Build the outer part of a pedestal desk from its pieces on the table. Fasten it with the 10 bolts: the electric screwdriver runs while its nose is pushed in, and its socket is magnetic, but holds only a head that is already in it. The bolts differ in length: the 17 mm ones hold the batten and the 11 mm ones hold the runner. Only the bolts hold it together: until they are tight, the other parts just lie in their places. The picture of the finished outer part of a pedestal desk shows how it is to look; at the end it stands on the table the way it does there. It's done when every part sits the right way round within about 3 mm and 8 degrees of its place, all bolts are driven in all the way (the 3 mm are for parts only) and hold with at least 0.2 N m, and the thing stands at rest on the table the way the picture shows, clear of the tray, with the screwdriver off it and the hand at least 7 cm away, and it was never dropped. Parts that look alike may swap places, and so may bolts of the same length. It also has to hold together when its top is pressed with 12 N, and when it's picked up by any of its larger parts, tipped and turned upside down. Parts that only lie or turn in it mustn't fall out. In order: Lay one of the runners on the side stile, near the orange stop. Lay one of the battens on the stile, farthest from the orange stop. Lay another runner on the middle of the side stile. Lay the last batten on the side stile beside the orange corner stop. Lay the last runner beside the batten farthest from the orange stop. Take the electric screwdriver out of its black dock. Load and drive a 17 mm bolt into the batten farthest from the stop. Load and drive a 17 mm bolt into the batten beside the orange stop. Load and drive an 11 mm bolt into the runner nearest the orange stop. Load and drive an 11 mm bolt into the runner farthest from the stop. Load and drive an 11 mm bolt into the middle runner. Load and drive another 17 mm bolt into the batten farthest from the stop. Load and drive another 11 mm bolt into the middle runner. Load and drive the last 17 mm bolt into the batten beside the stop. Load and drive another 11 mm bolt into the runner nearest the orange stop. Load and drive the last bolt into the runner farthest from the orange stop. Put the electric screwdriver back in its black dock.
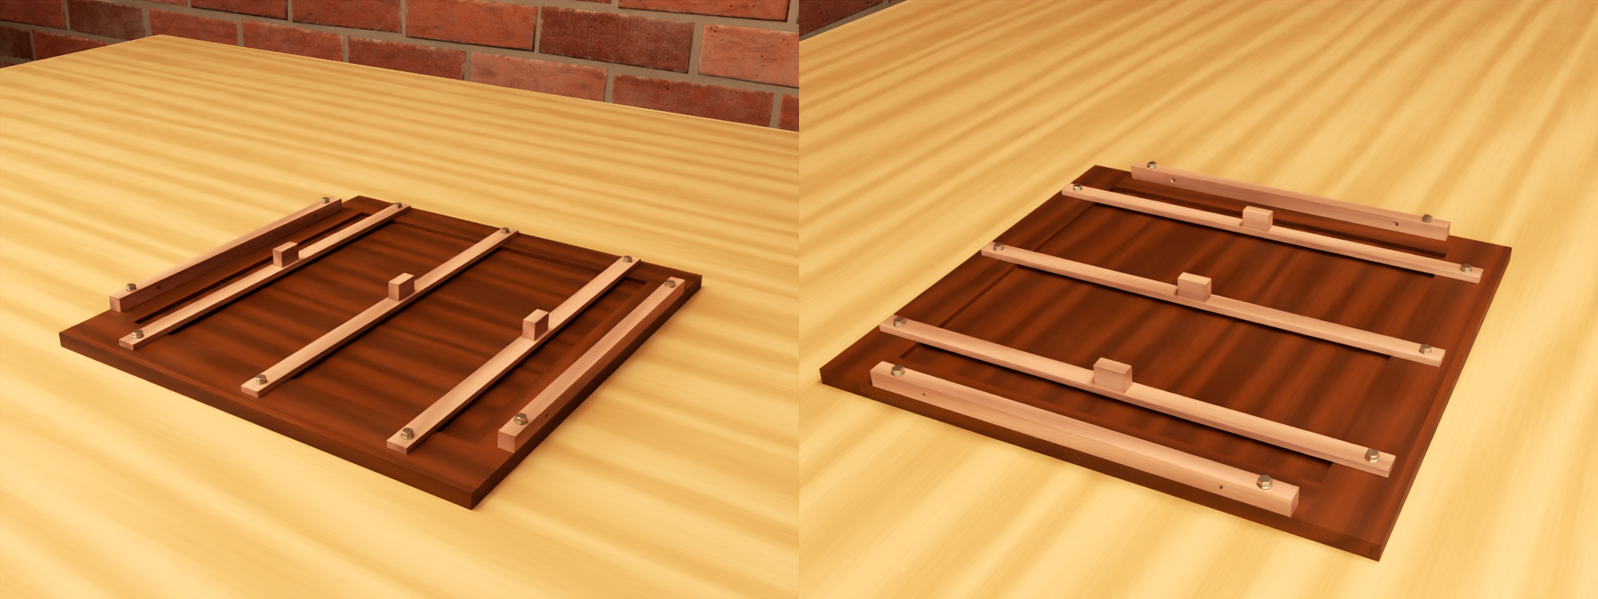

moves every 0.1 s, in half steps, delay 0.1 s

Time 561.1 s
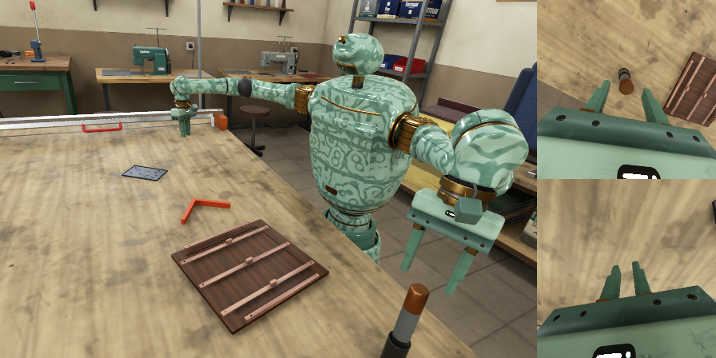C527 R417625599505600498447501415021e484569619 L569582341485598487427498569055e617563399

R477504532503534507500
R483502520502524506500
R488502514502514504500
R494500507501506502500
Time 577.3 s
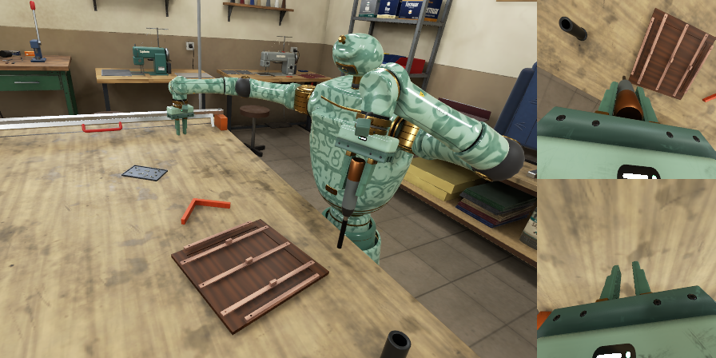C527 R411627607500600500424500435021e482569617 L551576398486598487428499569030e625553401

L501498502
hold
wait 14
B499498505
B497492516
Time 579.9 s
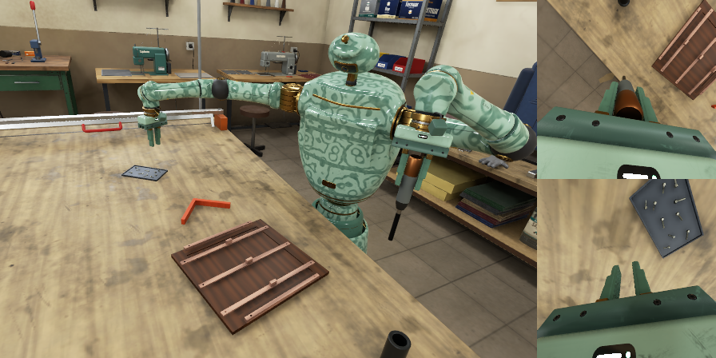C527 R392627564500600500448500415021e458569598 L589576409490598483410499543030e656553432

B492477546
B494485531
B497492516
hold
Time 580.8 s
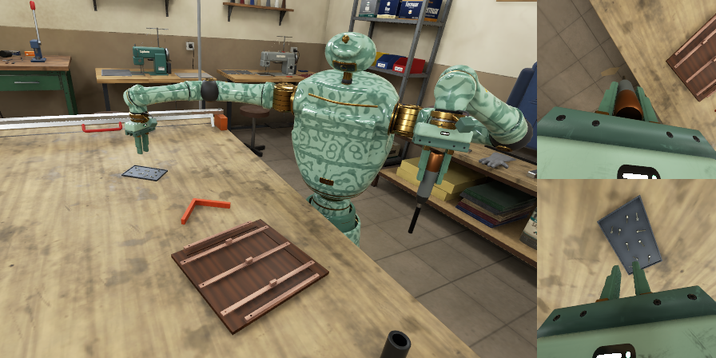C527 R387627546500600500459500409021e447569585 L603576417493598482405499531030e669553451

hold
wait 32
R501498502500500500488
R502504499 L495498504500504500500
R503514497 L488498507500512500500
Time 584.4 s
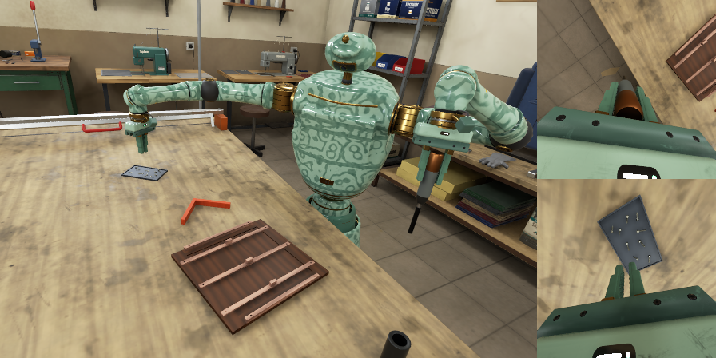C527 R388627546500600500459500409009e447569586 L603576417493598482405499532030e669553451

R504532494 L474502515500524500500
R507546491500498500500 L458504524500538500500
R505550491 L442506531500550500500
R501544493 L431508538500560500500
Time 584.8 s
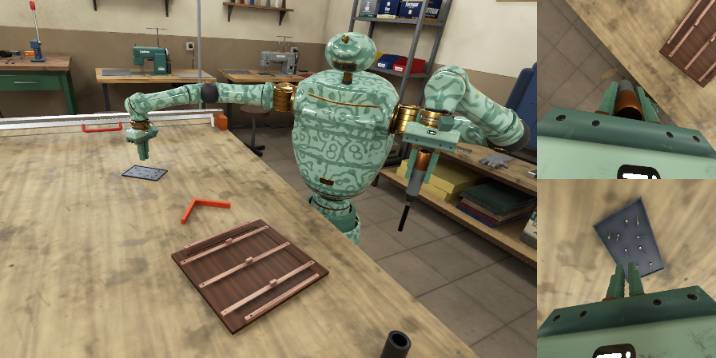C527 R389635544500600501460501408009e447570585 L596577421489598484415499552030e666554449

R501532497498500501500 L426510540500564500500
R501520502 L425510538501566502500
R502510504 L425510538501566502500e439530478
L427510538500566500500
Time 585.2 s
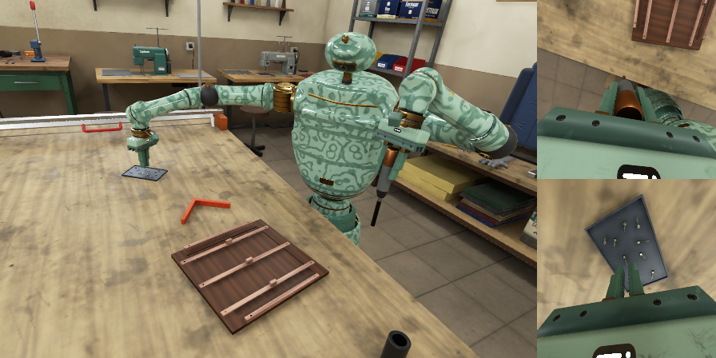C527 R389641544500600500460500408009e447573583 L579580429482598492450498586030e655557444

L429510537500566500500
L431508538501566502500
L431506538499566503500
L432508540498564501500
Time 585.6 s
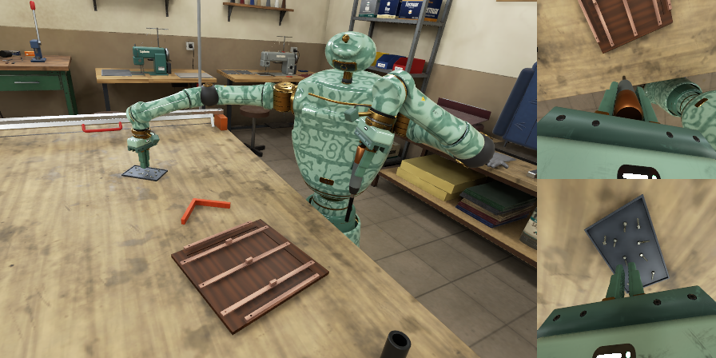C527 R389642544500600500460500408009e447573583 L563582437480598502498498600030e640563441

L436510538500558500500
L442508533500552500500
L453504528501544502500
L466502521499534503500e464498502
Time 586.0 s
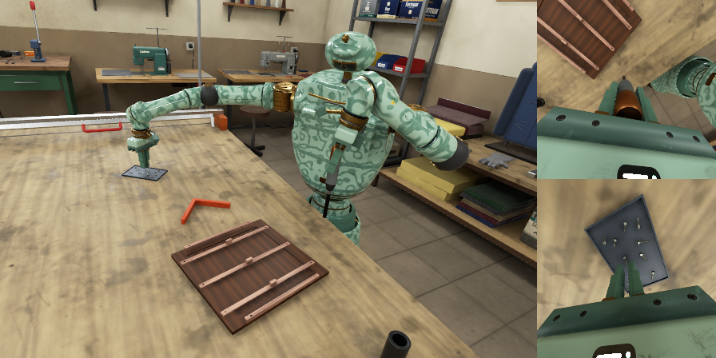C527 R389642544500600500460500408009e447573583 L550584444483598510540498591030e625566441

L476498515498524501500
L484496509500514500500e486488502
L491496508500506500500
hold
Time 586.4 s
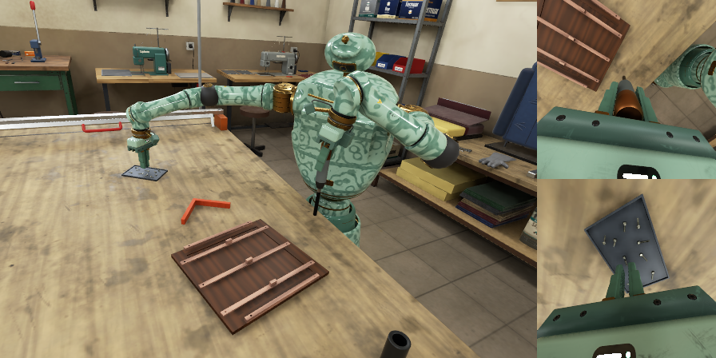C527 R389642544500600500460500408009e447573584 L545585447484598512555498584030e619565441

hold
L502498499
hold
hold
hold
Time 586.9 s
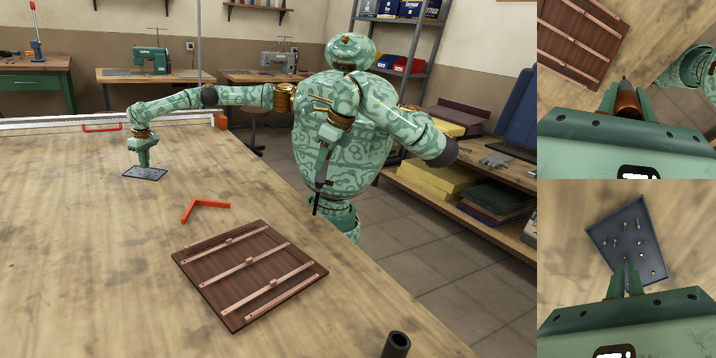C527 R389642544500600500460500408009e447573584 L544585447484598512555498584030e618565441

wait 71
R500502500
R500506500500498500500
R503508501
R503508501
R501508502
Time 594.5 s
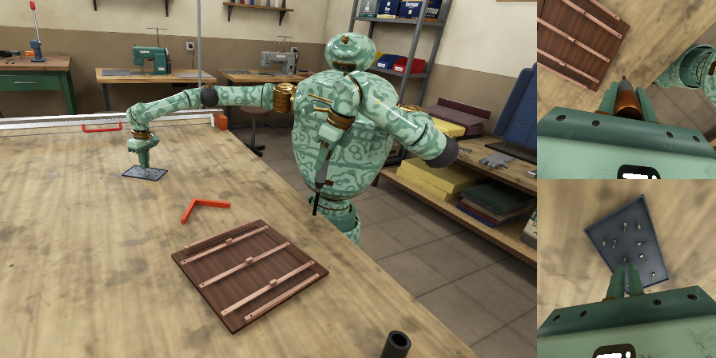C527 R389643544500600500461500408009e447574583 L544585447484598512555498584030e618565441

R501508502500498500500
R501508502
R501506502
R501506502
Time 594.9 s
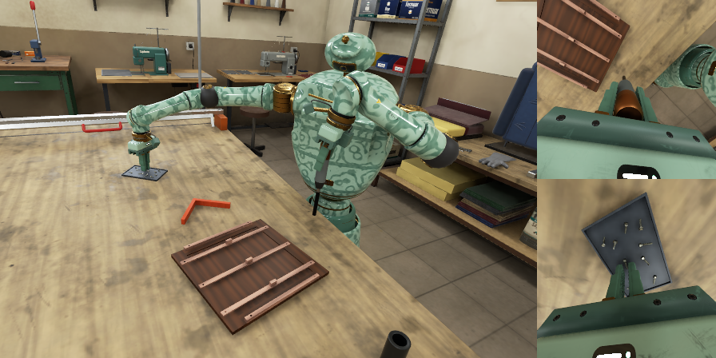C527 R389645544500600500461500408009e447574583 L544585447484598512555498584030e618565441

R501504502
R501502502
hold
R501498502
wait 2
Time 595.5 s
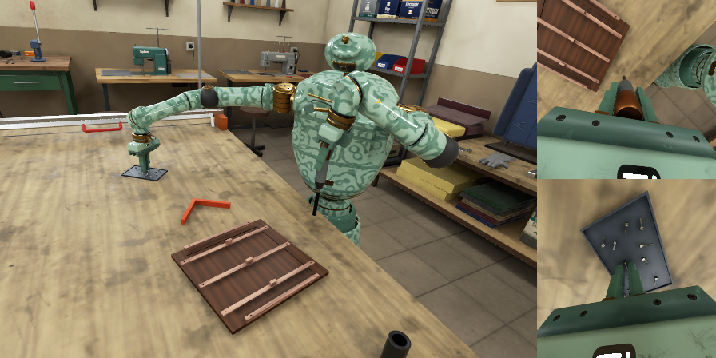C527 R389646544500600500461500408009e447575583 L544585447484598512555498584030e618565441

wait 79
R500500500500500500491 L497496503501498502500
L491494510502496504500
L474494520501492508500
L451492527504486514500
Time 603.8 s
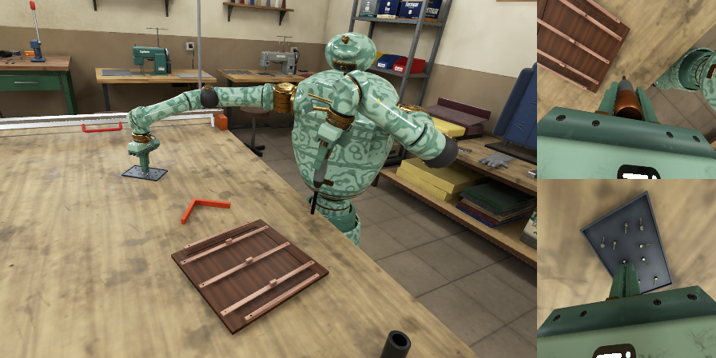C527 R389646544500600500461500408002e447575582 L543584449482598512553499585030e618565441

R501494502 L432488535506480519500
R503484501 L418484541508476525500e452528514
R514472492497502499500 L410482545510474528500
R532464478491502495500 L408480545512474528500
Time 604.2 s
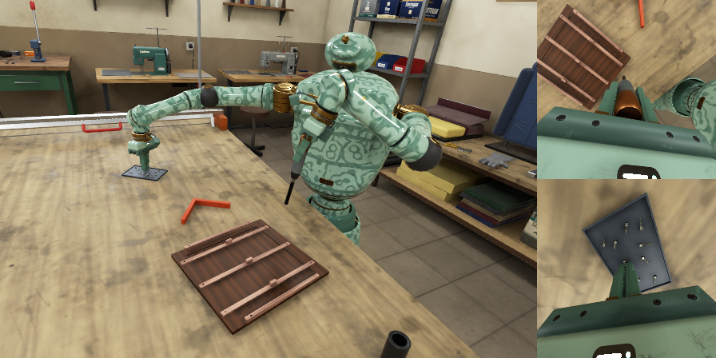C527 R389644544500600500461500408002e447574583 L527582456466593513539501592030e610569443

R550464464486502488500 L409482547514476527500
R564472451482504484500 L413486552514476527500e447534525
R573482443479504481500 L421490549514478527500
R578486439477504482500 L430492540514482522500
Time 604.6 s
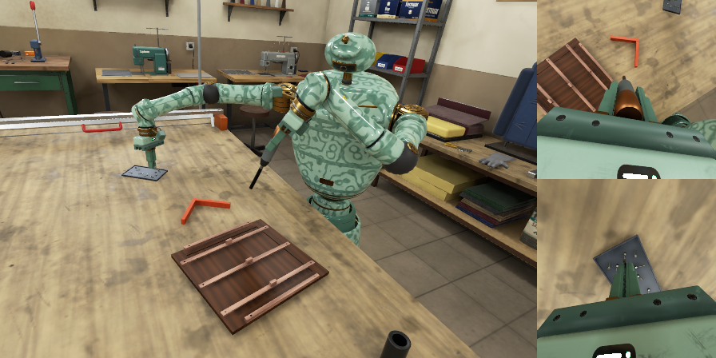C527 R401638535508599489459493409002e448572589 L507580466446583513521498598030e598575448

R582486437477506482500 L446496532510486518500
R584486436479506481500 L458506524507490512500
R583486434479504481500 L472512516506494508500
R582486433478504479500 L486514508
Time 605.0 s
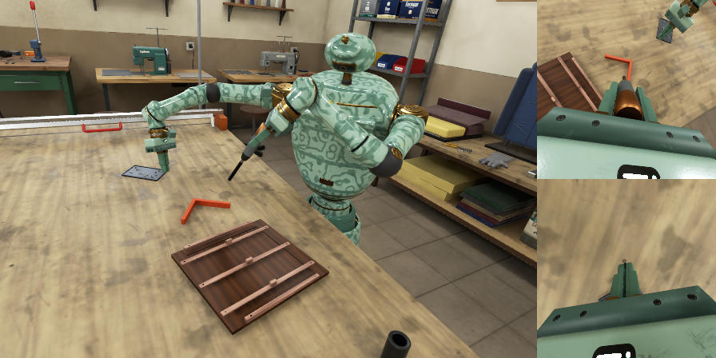C527 R418635521520594473454485413002e449572593 L496581472436576514513493599030e590580453

R582484433478504479500 L495510504
R583482434479504481500
R582480437479504481500
R581480440479504481500
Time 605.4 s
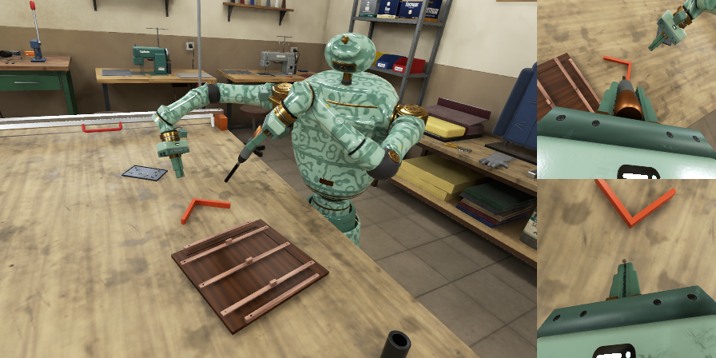C527 R436632507532585459449479417002e449572593 L494583473435575514512492599030e590582454

R579482440478504479500e499498494
R581482440478504479500
R582482437479504481500
R580484438479504481500
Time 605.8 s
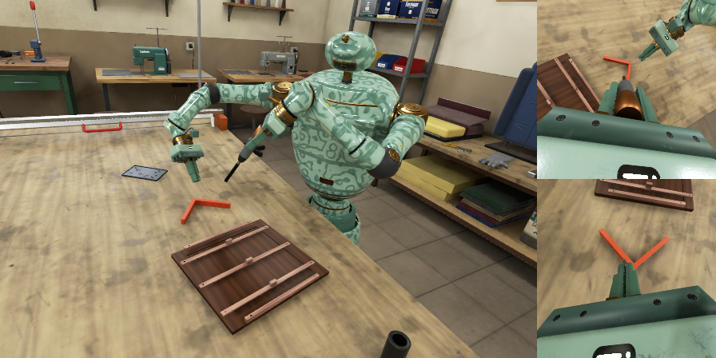C527 R453628494542572445443475422002e449572592 L494582473435575514512493599030e590582454

R573486443481502482500
R563490454484502483500
R553494462486502487500
R546494470488502488500
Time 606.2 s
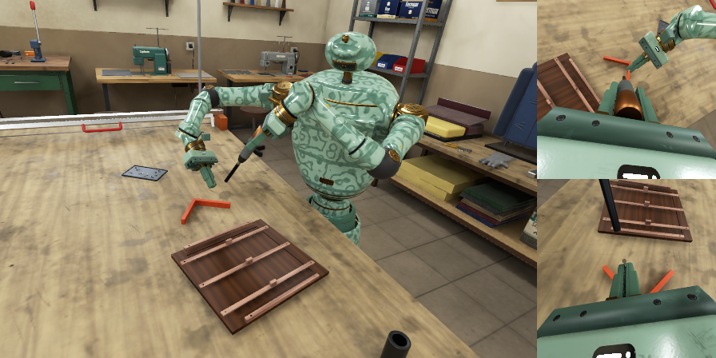C527 R468626482550559436438473426002e448576587 L494583473435575514512492599030e590582454

R534492477492502491500
R521494487494502496500
R513496495
R506498499499500498500
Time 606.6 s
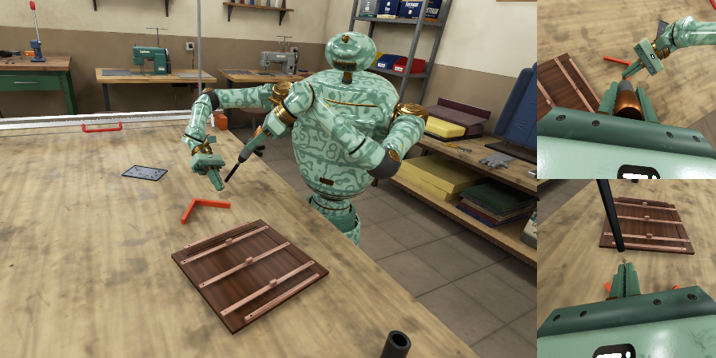C527 R474625478552553433436472429002e448578585 L494583473435575514512492599030e590582454

hold
hold
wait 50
L501502502
L499510503
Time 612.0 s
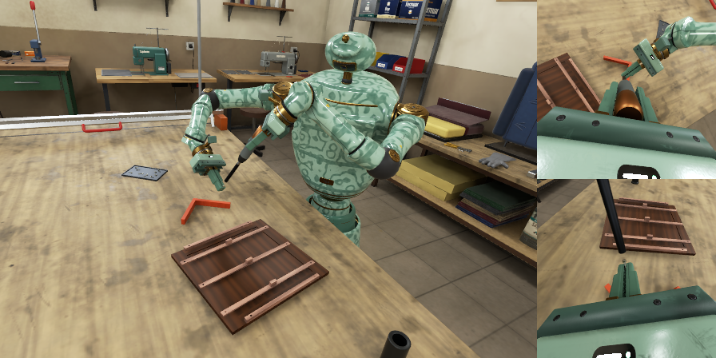C527 R474625478552552433435473429002e448578584 L494583473435575514512492599030e590582454

L498514501
L500510500
L502506499
L503506501
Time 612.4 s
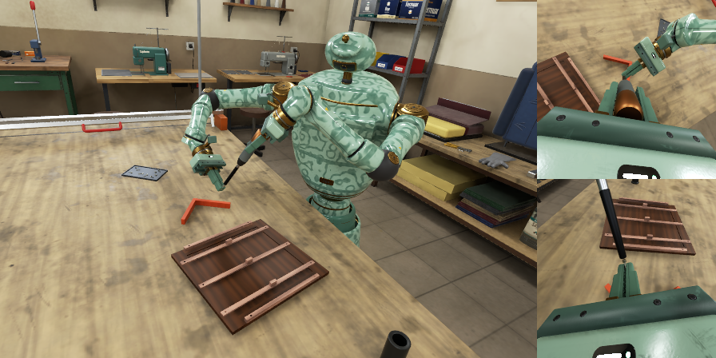C527 R474625478552552433435473429002e448578584 L494585473435575514512492599030e590584455

L499506498
L494502496
L496502502e493508503
Re497494499 L505502511
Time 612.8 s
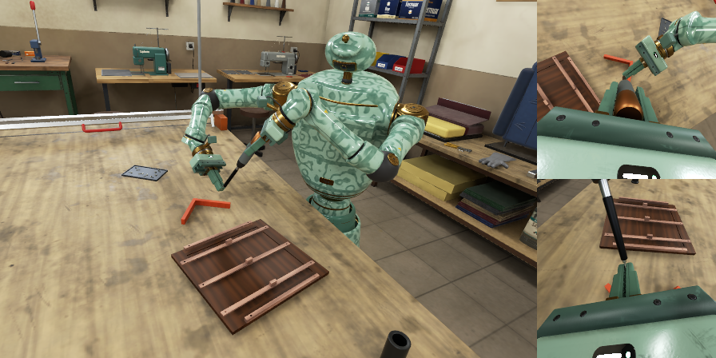C527 R474625478552553433435473429002e448578584 L493587472435575514512492599030e590585455

R502494499 L504500509
L497494499
L496498500500500500500
L501502506
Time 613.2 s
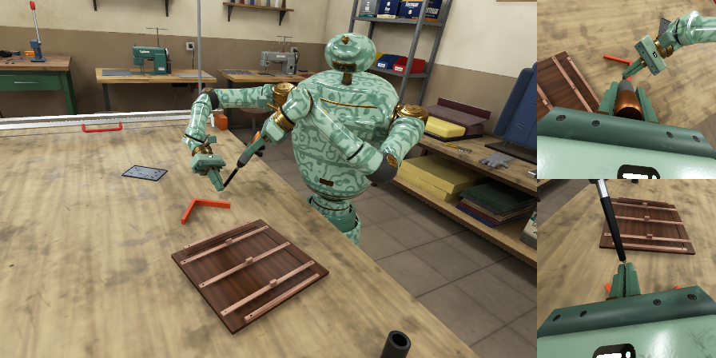C527 R474625478552553433435473429002e448577584 L493587473435575514512492599030e589586455

L502502506
L495498498
L495498498
L502500506
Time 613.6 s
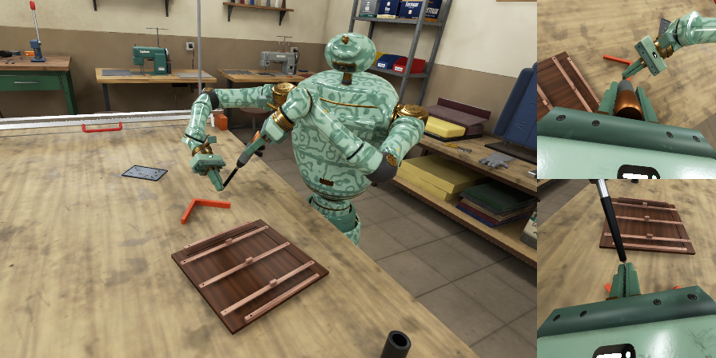C527 R474625478552553433435473429002e448577584 L493587473435575514512492599030e589585455

L502500506
L496498500
L493500499492516501500
L500502504479538507500
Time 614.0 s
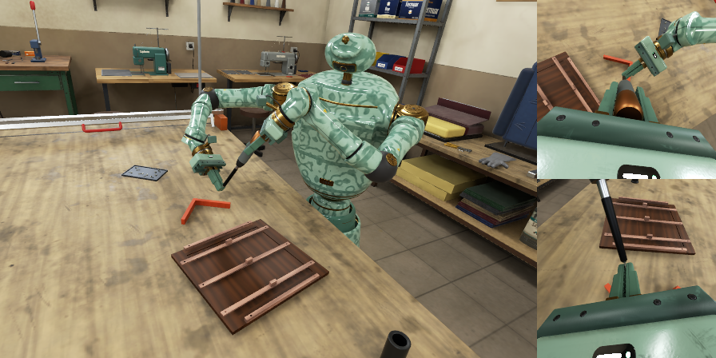C527 R474625478552553433435473429002e448577584 L493587473435575513512493599030e589585455

L505502507470554511500
L503500503463566511500
L502502504461572510500
L502502506458572509500e484500513
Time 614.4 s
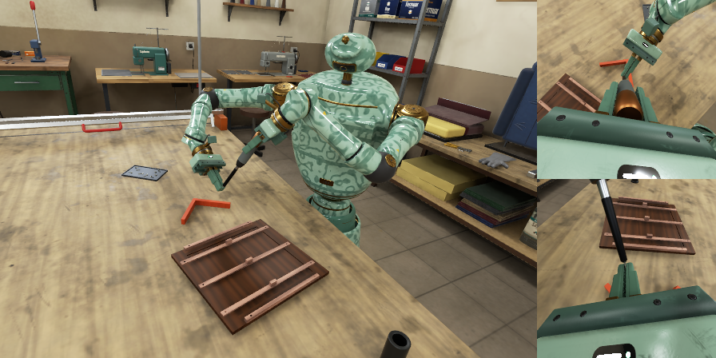C527 R474625478552553433435473429002e448577584 L493587474438575522548514587030e588586456

L505502507459572511500
L503500503459572511500
L501498502475544506500
L500498500498502501500
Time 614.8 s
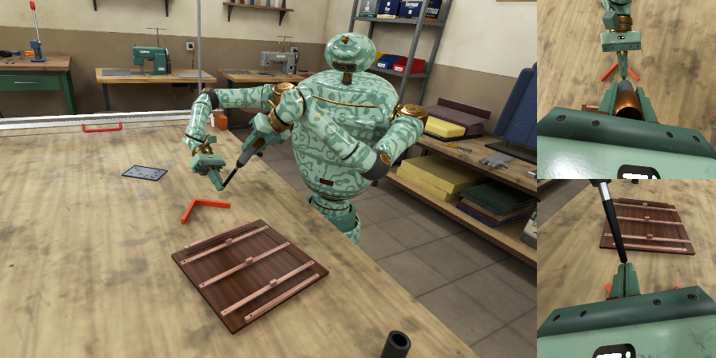C527 R474625478552553433435473429001e448577584 L494588474447579530582540541030e584585458

L501498502508484499500
hold
L500498500
hold
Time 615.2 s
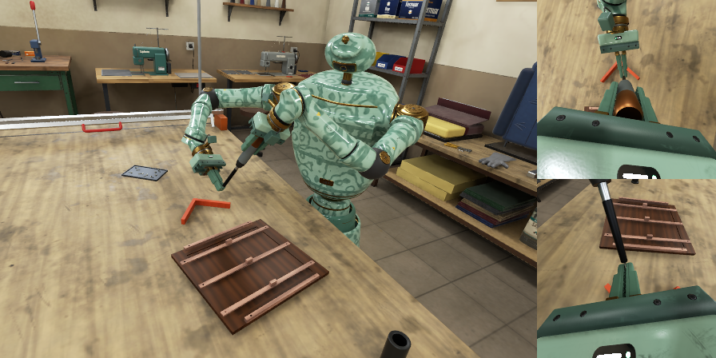C527 R474625477552553433435473429002e448577584 L494587474446579529581539543030e585584458

L501498502500498500500
hold
hold
L502498499
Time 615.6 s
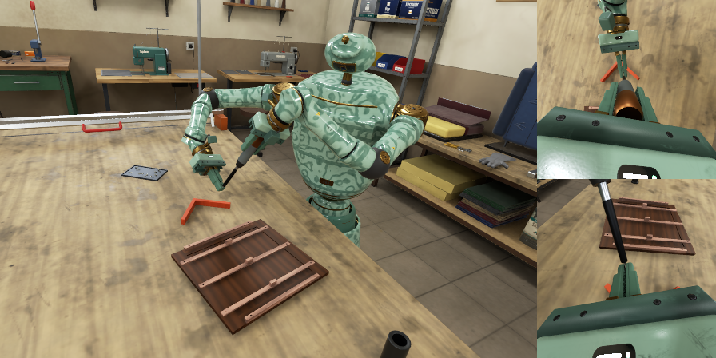C527 R474625477552553433435473429002e448577584 L494587474447579529581539544030e585584458

hold
hold
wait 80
R501498502498500501514
R501498502498500501510
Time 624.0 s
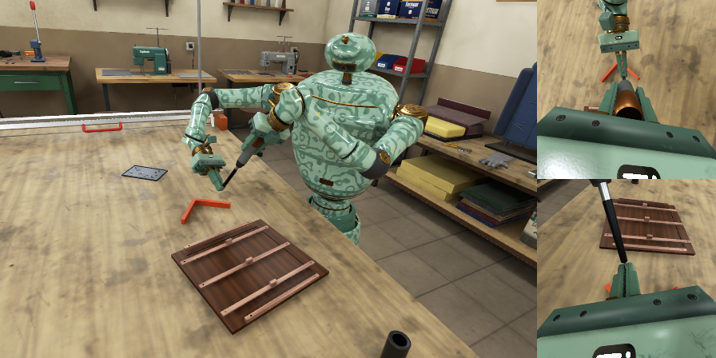C527 R474625477552552433435472429002e448577584 L494587474446579529581539544030e585584458

R501498502500500500500
hold
hold
R497498508 L505490502
R492494517 L512482497
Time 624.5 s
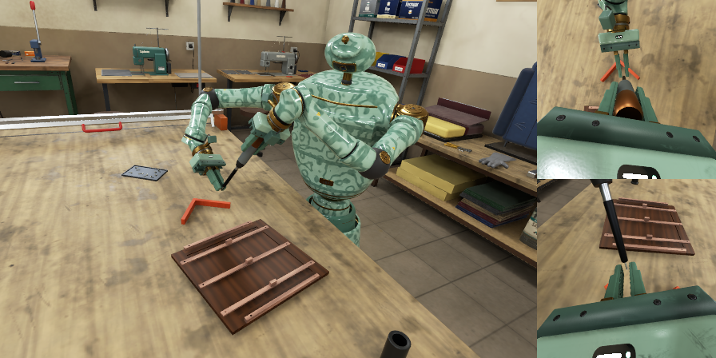C527 R474625478552552432435472429012e448577584 L494588474447579529581539544030e585584458

R475490528502498506500 L527476478503494497500
R457490538505496513500 L540478455504486490500
R442496547509492520500 L546488435506480482500
R429506552511488526500 L549498425507476480500
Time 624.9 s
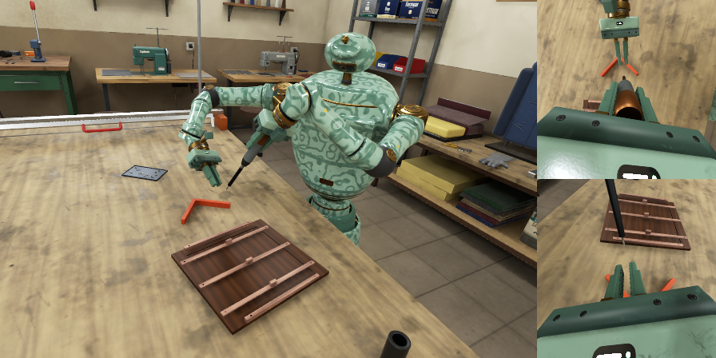C527 R469623483550556434438471428012e448575589 L499584469448581528580535548030e588581455

R421510553514488527500 L549506421507472480500
R416510553514488529503 L550508418507470480500
R416512553515486531500 L554508416505470481500
R417516555516484528495 L555508416505470481500
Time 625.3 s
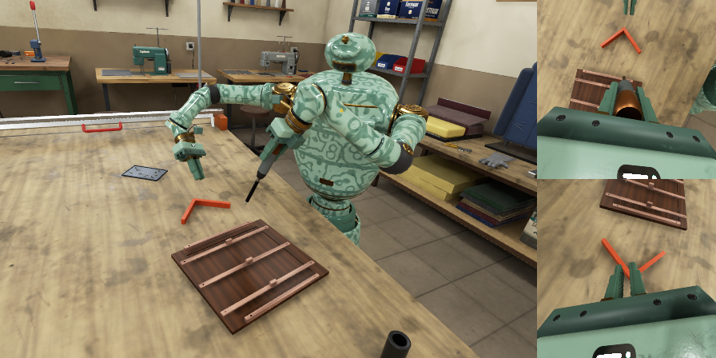C527 R452625494543571444451466420015e449573593 L510585452456587523573520565030e596575449

R416516553516484528500 L555510414505470481500
R418516552516484528500 L550510413503470481500
R417518550518484527500 L548512414501470482500
R416518549517482525500 L549510416499470483500
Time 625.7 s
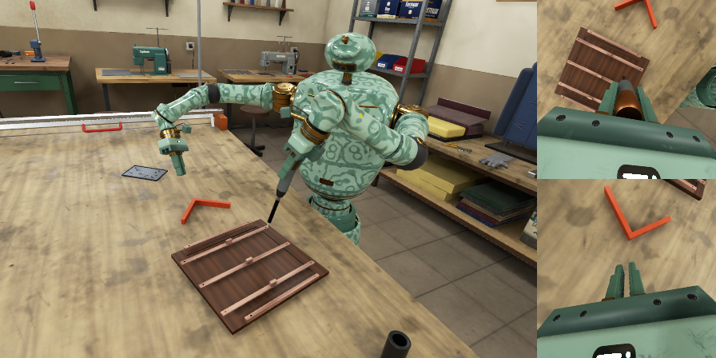C527 R433629506533584457468467411010e449572593 L521588433465592517558507581030e602569446

R417516550519482524500 L551508415499468483500
R419514554519482524500e495494478 L548506419500470485500
R415512556519482524500 L545510427498472486500
R413510552521482524500 L541514439499476487500
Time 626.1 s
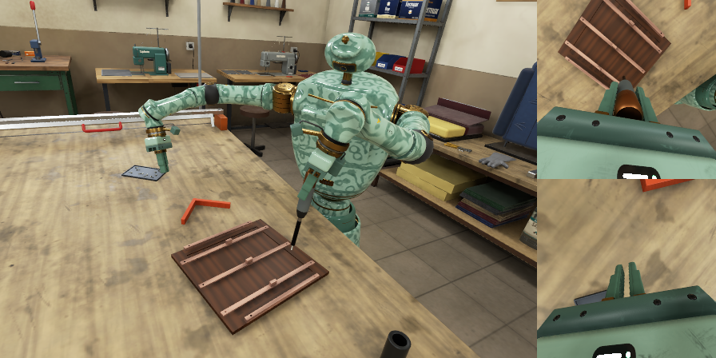C527 R415632517521594473486476404010e448572588 L532590414474596511538500592030e603564445

R416512549520482522500 L533516455498482490500
R421510549520482522500 L522520471498486494500
R431514547519482520500 L513520484
R442518542518484516500 L505514496499498498500
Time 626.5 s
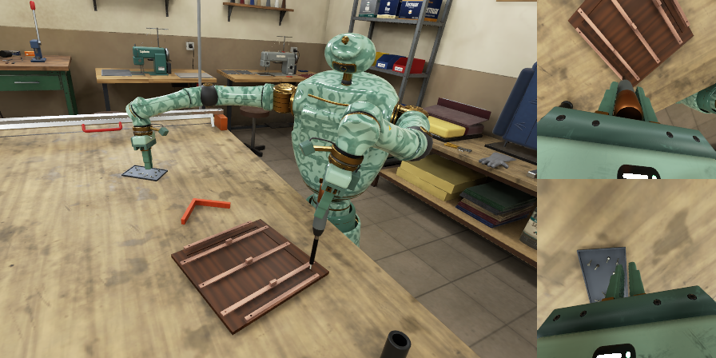C527 R397635528509599489502489401010e447573580 L539595404480598507524498597030e603563446

R455522532514490512500 L500506500
R467524520508494509500 L499500503
R482520510505496507500
R495514504
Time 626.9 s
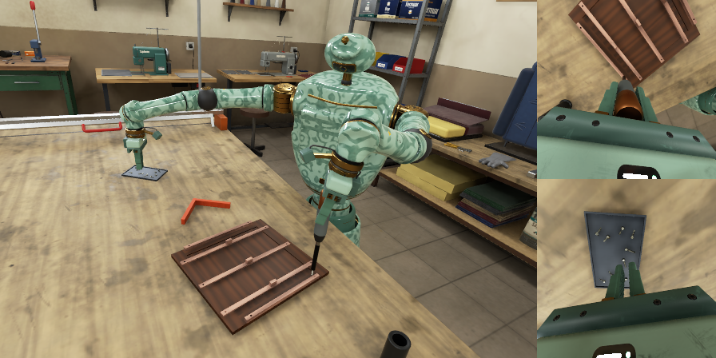C527 R386639535501600499511499401010e447575573 L539597403481598506523499597030e603565446

R501508502
R501502502500500500500
hold
R500498500
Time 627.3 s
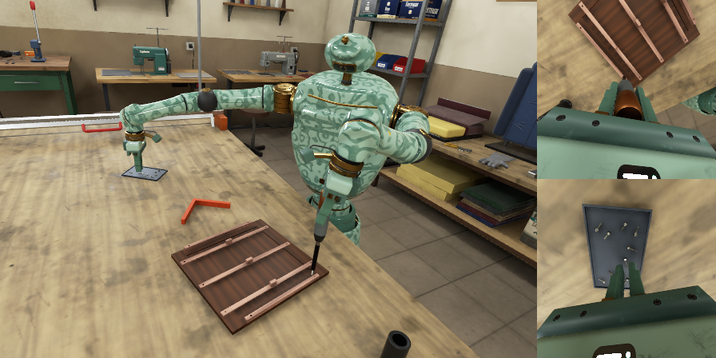C527 R386642536500600500512500401010e447576572 L539597403481598506523498597030e603565446

hold
hold
hold
hold
hold
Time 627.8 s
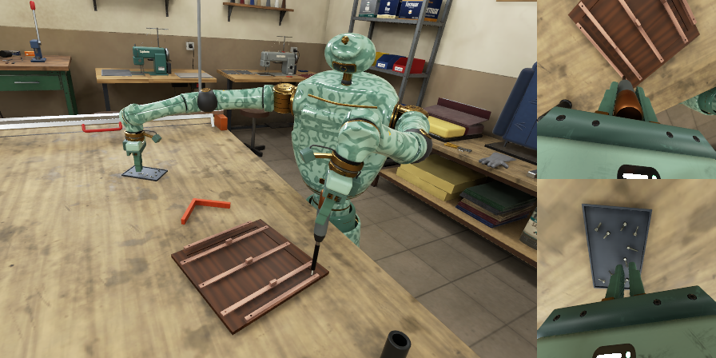C527 R386642536500600500512500401010e447576572 L539597403481598506523498597030e603565446

hold
hold
hold
hold
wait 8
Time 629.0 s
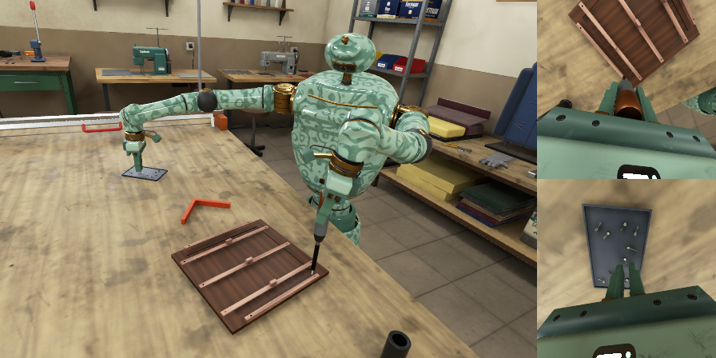C527 R386642536500600500512500401010e447576572 L539597403481598506523498597030e603565446

hold
hold
hold
hold
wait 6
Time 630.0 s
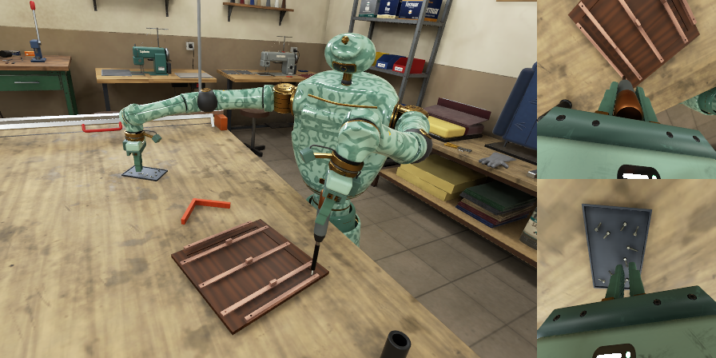C527 R386642536500600500512500401010e447576572 L539597403481598506523498597030e603565446

hold
hold
hold
hold
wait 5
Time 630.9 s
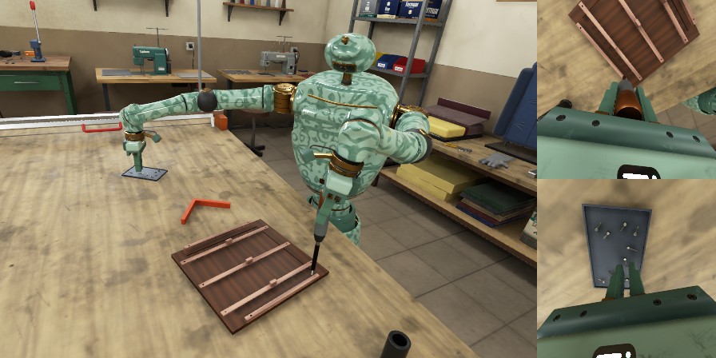C527 R386642536500600500512500401010e447576572 L539597403481598506523498597030e603565446

hold
hold
hold
hold
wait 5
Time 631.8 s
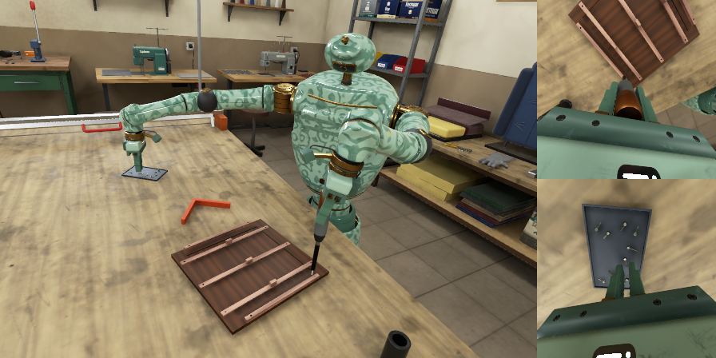C527 R386642536500600500512500401010e447576572 L539597403481598506523498597030e603565446

hold
hold
hold
hold
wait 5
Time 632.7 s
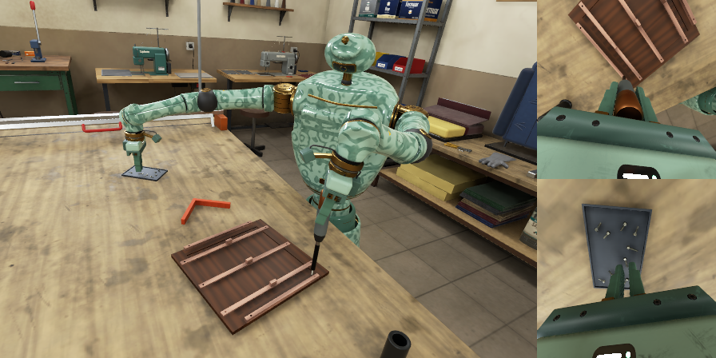C527 R386642536500600500512500401010e447576572 L539597403481598506523498597030e603565446

hold
hold
hold
hold
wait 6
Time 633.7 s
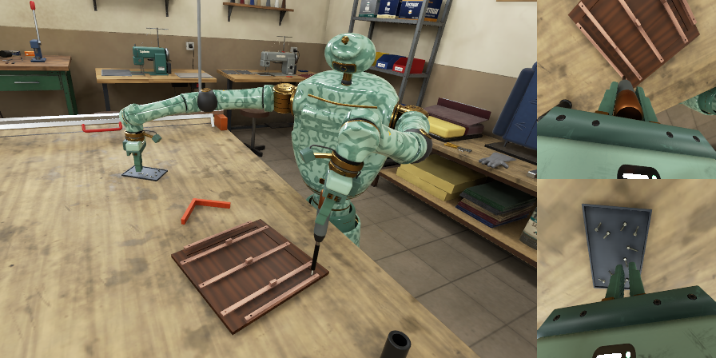C527 R386642536500600500512500401010e447576572 L539597403481598506523498597030e603565446

hold
hold
hold
hold
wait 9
